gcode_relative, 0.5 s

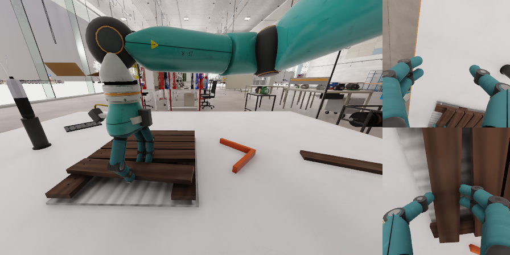R 451 -61 49, 1 -1 -100, 78 -62 2, 40, tips 0 -29 144, 12 29 146, -12 29 146. L 601 376 168, 0 0 -100, 96 -29 0, 79, tips 0 49 145, 12 -48 147, -12 -48 146. Base. Head -30 20. Camera 182 -47 230, 81 -47 -34, -50 -87 0

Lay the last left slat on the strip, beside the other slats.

T1 G91 G1 X0.4 Y0.6 Z-5.4 A0.0 B0.0 C0.0 S25.7
T1 M100 (thumb) 0.0 -0.5 1.1
T1 M100 (index) 0.0 -1.0 -1.7
T2 G91 G1 X0.0 Y0.0 Z0.0 A0.0 B0.0 C0.0 S80.1
